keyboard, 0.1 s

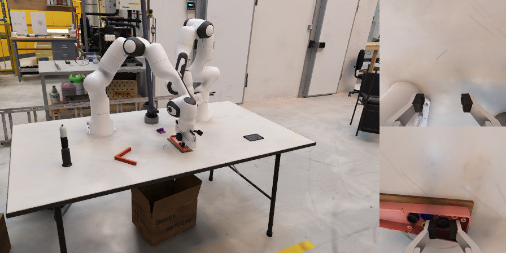R 6 718 1514, -6 99 13, 47 14 -87, 18. L 32 636 1867, 17 98 -5, -88 13 -46, 56. Camera 746, 2 37 93, 100 -5 0

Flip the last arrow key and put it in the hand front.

R> z15
